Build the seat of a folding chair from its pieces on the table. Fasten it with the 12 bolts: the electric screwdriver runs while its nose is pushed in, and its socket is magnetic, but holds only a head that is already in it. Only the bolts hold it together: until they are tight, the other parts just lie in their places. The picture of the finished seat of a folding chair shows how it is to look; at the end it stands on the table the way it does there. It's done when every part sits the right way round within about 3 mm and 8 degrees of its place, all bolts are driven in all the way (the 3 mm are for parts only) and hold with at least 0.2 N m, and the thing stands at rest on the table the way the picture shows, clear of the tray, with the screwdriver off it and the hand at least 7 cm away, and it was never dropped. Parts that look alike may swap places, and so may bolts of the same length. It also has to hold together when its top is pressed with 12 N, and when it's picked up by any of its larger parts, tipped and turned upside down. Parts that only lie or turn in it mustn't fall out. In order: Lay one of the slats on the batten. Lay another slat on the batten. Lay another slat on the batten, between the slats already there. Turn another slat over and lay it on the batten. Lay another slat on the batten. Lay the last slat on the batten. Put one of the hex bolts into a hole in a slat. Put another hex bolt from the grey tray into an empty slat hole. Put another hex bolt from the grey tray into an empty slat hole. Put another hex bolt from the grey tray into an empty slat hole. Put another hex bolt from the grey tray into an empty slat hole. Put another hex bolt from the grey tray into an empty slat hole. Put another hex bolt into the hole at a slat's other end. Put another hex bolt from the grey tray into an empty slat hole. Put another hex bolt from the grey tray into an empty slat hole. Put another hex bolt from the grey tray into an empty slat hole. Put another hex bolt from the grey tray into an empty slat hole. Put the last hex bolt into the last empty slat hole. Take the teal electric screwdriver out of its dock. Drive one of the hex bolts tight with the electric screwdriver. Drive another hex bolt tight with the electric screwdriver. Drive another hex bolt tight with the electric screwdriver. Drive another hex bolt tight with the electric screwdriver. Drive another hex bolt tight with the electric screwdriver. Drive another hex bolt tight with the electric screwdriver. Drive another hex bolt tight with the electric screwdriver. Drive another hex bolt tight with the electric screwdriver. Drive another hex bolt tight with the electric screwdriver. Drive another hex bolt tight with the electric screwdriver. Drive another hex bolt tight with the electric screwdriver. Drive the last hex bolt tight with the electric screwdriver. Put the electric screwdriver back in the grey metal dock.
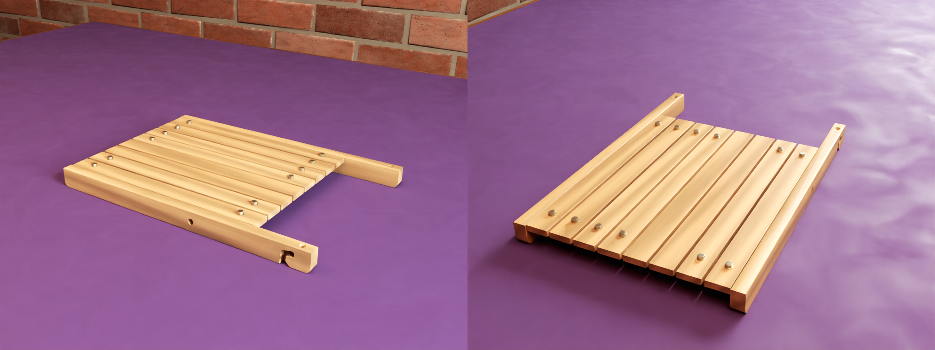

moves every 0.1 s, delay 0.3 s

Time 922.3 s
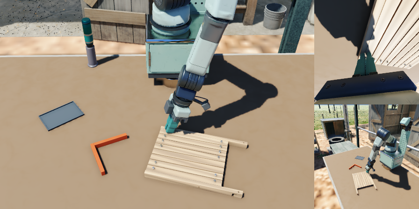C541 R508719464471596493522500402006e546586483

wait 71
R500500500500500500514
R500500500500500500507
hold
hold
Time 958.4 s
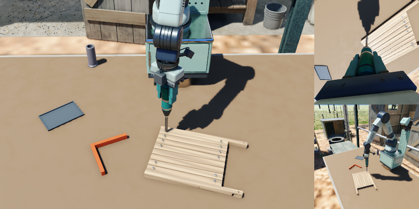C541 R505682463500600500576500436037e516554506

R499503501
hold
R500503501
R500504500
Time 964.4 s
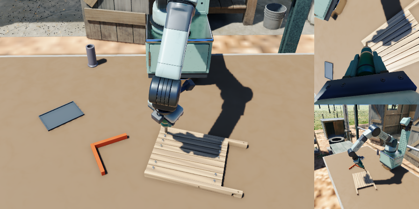C541 R504686445502588547577529443037e517582478

R500486511488500501500
R499485514484499501500
R499487515483499501500
R498491514484500501500
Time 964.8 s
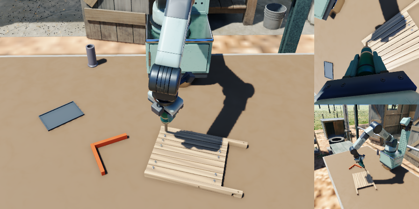C541 R504682447502592539577523440037e518575482

R497495513484501501500
R497497511486500501500
R498499507490500501500
R499499504494500500500
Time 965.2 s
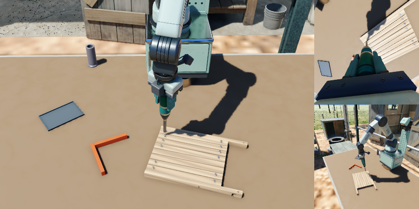C541 R504678454501599513577508436037e517560497

R500499502498500500500
hold
hold
hold
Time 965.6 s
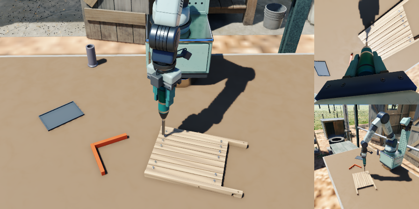C541 R503678456500600500577500436037e516554504

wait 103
R501499501
R502500502
R502501502
R502502502
R502502502
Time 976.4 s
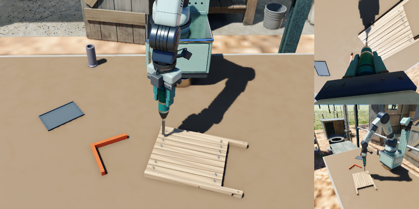C541 R503678457500600500577500436037e516554505

R502502502
R501503501
R501503500
R500502499
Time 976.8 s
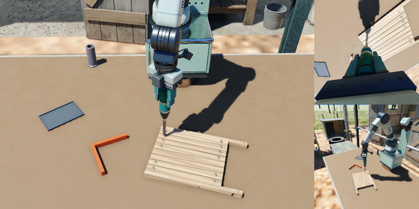C541 R504679457500600500577500436037e516555504

R500503500
hold
R499503501
hold
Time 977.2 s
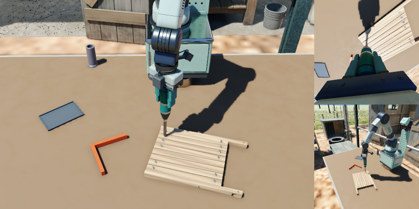C541 R504680458500600500577500436037e516555504

R500503500
R500503500
R500504500
hold
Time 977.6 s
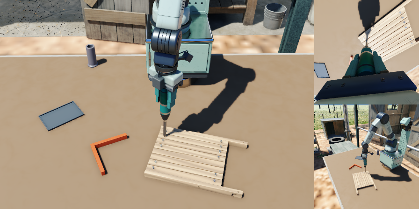C541 R504681458500600500577500436037e516555503

R500504501
hold
hold
hold
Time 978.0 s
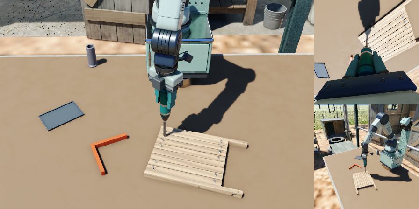C541 R504681458500600500577500436037e516556503

hold
hold
hold
hold
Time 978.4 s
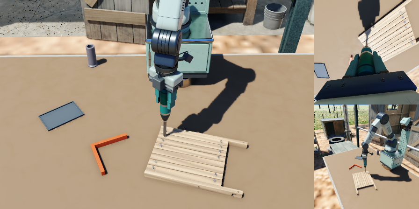C541 R504682458500600500577500436037e516556503

R500504501
hold
hold
hold
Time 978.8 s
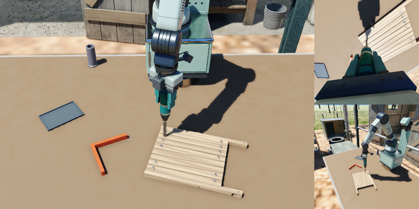C541 R504682458500600500577500436037e516556503

hold
R499504500
hold
R500504500
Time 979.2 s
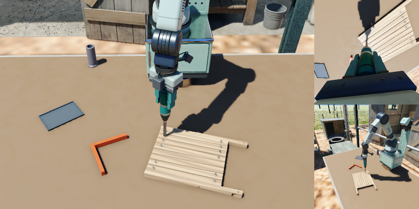C541 R504682458500600500577500436037e516556502

hold
R500504501
hold
R500504501
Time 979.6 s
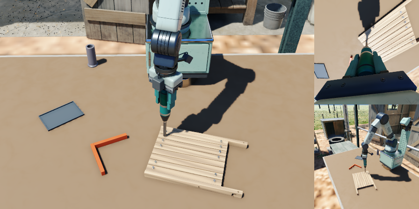C541 R504682458500600500577500436037e516556502

hold
R499505501
hold
hold
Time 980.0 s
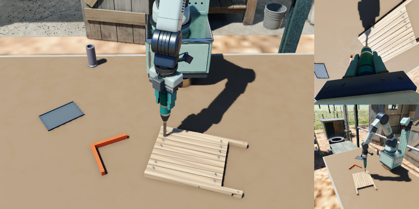C541 R504682458500600500577500436037e516556502

hold
hold
R500505500
hold
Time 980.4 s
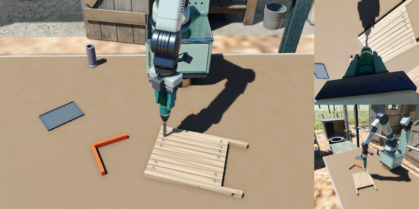C541 R504682458500600500577500436037e516556502

hold
hold
R500505501
hold
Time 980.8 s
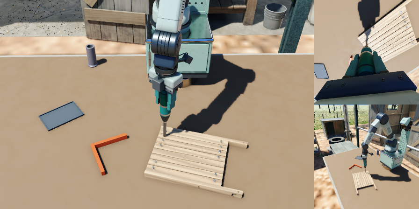C541 R504683458500600500577500436037e516556502

hold
R500505500
hold
R499506500
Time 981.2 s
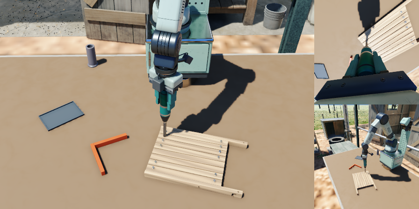C541 R504683458500600500577500436037e516556502

hold
hold
hold
hold
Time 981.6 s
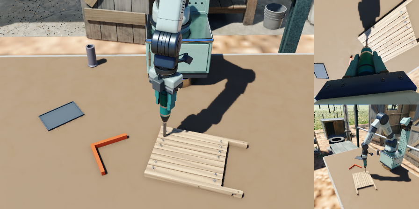C541 R504683458500600500577500436037e516557501

hold
hold
hold
hold
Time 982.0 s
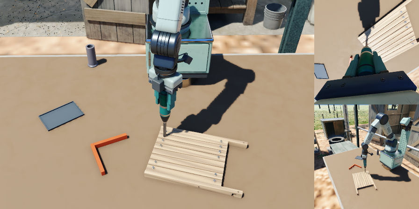C541 R504683458500600500577500436037e516557501

hold
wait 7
R500503499500500500500
R500500497502500500500
R500499492506500500500
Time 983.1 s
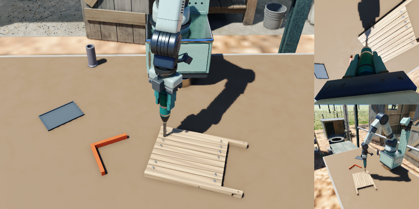C541 R504683458500600500577500436037e516557501

R499500487509500499500
R498502482513500499500
R498504479515500499500
R498506478516500499500
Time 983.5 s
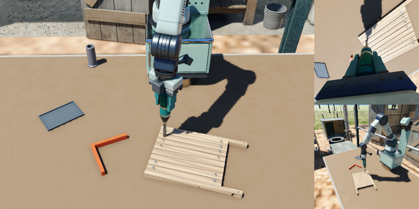C541 R504682455500600507577505436037e517558500

R498507478515500499500
R498508480514500499500
R498507483511500499500
R499505488507500500500
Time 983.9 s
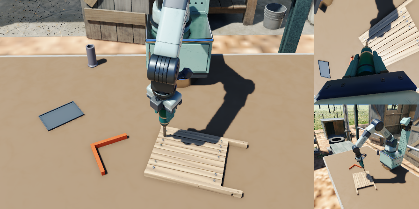C541 R503683446502595532577519439037e517570487

R500502492504500500500
R500497496
R500493499499500500500
R500491502497500500500
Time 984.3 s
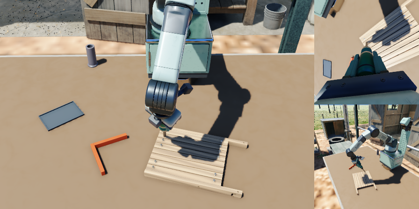C541 R503686440503588547577528443037e516584476

R500491505495500501500
R500489509491500501500
R501487512487500501500
R500486514484500501500
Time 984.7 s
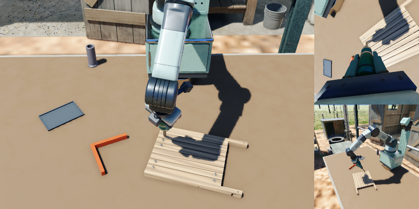C541 R503684440503590544577526441037e516583477

R499488515483500501500
R498492514484500501500
R497495512485500501500
R497497510487500501500
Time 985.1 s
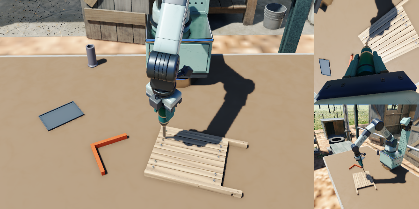C541 R503679445502597524576514437037e517569488

R498499507491500501500
R499499504495500501500
hold
hold
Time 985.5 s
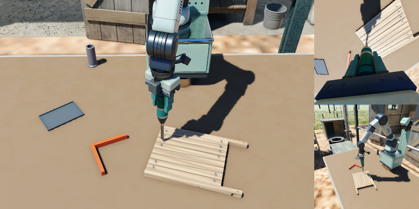C541 R502678450500600503576502435037e516558500

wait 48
R501500501
hold
R501501502
R502501503
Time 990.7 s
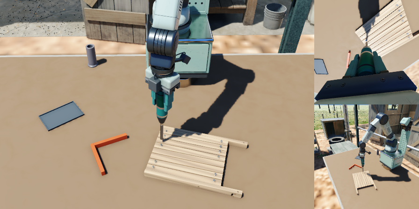C541 R501678451499600500576500435037e516556502

R502501503
R502501502
R501502502
R501502501
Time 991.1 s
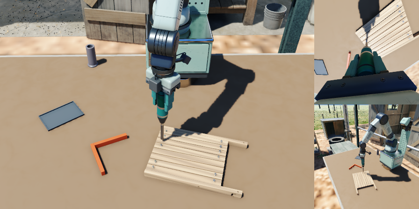C541 R502679452499600500576500435037e516557502

R500502501
R500502500
R499502500
R500503500
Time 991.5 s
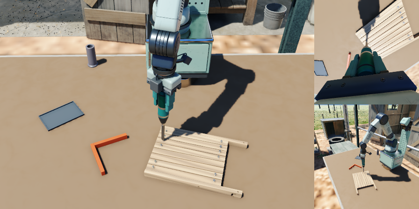C541 R503680453499600500576500435037e516557501

R500504500
R500504500
R500504499
R500504500
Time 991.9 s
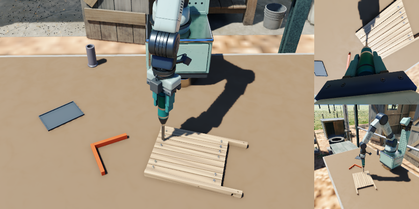C541 R502680453500600500576500435037e516557501

R500504500
hold
R499504501
hold
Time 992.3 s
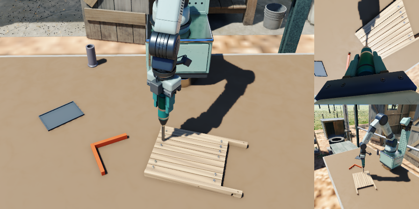C541 R503681452500600500576500435037e516558500

R500504501
hold
hold
hold
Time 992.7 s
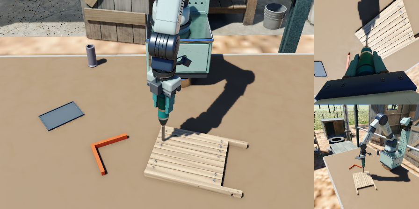C541 R502682452500600500576500435037e516558500

hold
R500504501
hold
hold
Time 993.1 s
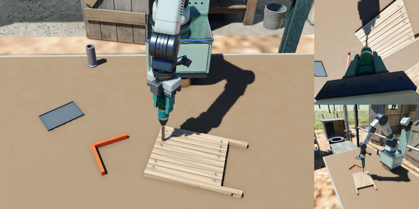C541 R503682452500600500576500435037e516558500

R500504501
hold
R500504501
hold
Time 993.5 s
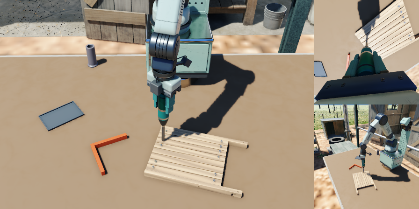C541 R503682452500600500576500435037e516558500

R499504501
hold
hold
R500504500
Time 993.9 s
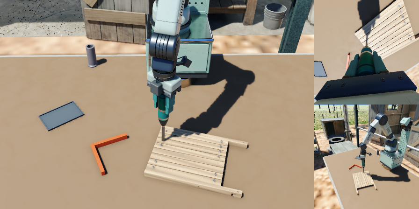C541 R503682452500600500576500435037e516558500

hold
hold
R500505501
hold
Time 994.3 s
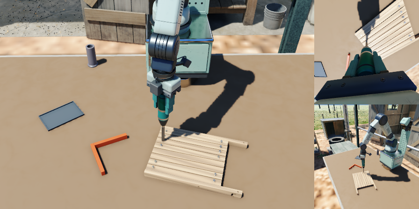C541 R502682452500600500576500435037e516558499

hold
hold
hold
hold
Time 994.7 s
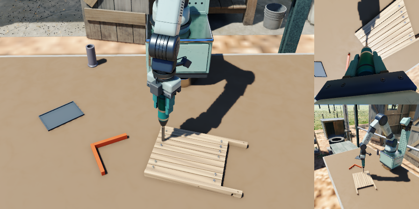C541 R503682452500600500576500435037e516558499

R500505501
hold
hold
R500505501
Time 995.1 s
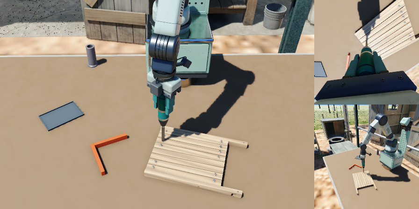C541 R503683452500600500576500435037e516558499

hold
R500505501
hold
hold
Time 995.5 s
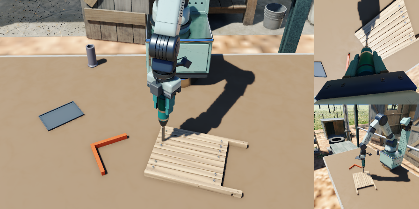C541 R503683452500600500576500435037e516558499

R500506501500500500500
hold
hold
hold
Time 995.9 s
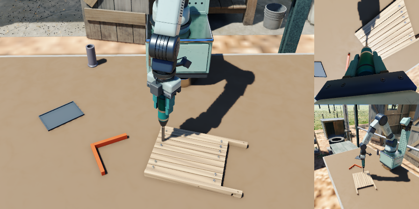C541 R503683452500600500576500435037e516558499

hold
hold
hold
hold
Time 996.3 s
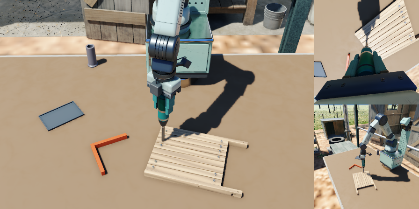C541 R503683452500600500576500436037e516558499

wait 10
R500505500
R500502498502500500500
R500500495504500500500
R499500490508500499500
R499502484512500499500
R499504479514500499500
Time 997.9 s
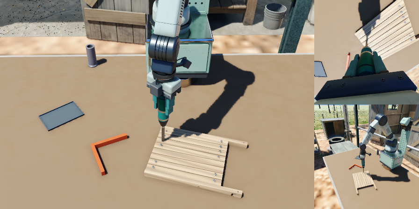C541 R502682452500600502577501436037e516559499

R499505478515500498500
R498506477516500498500
R499506478515500498500
R499506481512500499500
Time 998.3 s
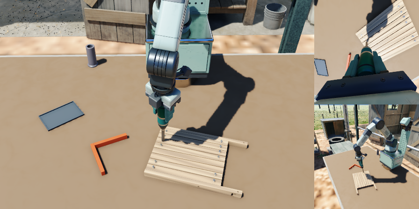C541 R502683444501598522576513437037e517567490

R499505485509500499500
R499503490506500499500
R499500495
R499496499
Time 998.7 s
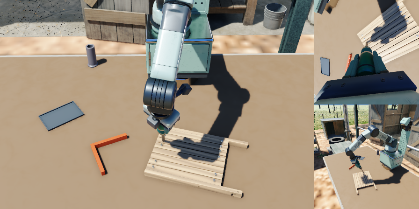C541 R502685436503590543577526441037e515584476

R500492501499500500500
R500491504497500500500
R500490507494500501500
R500488510489500501500
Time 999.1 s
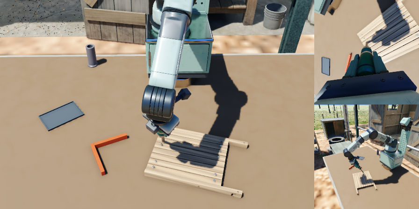C541 R501685434504589546577527442037e514589473

R500486512485500501500
R499487514483500502500
R499490514483500502500
R499494514484500501500
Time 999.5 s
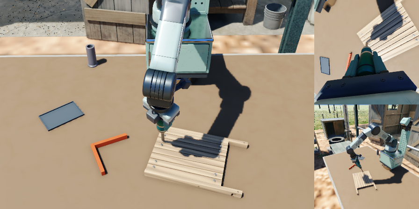C541 R501681437503594534577520439037e515580479

R498497512486500501500
R498498509489500501500
R499498506493500501500
hold
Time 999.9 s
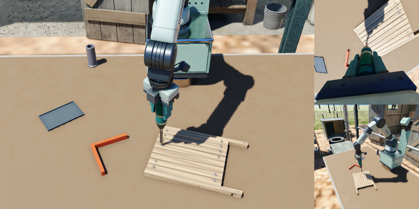C541 R501678443501600509576505436037e516563493

hold
hold
hold
hold
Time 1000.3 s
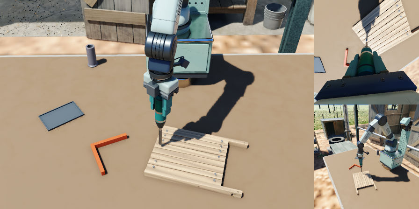C541 R500678445500600500576500436037e515559499

hold
hold
hold
hold
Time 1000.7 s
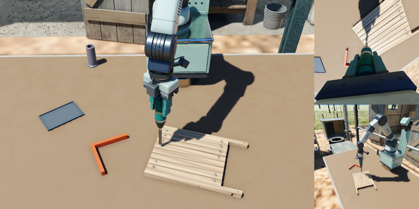C541 R500678445500600500576500435037e515559498

hold
hold
hold
hold
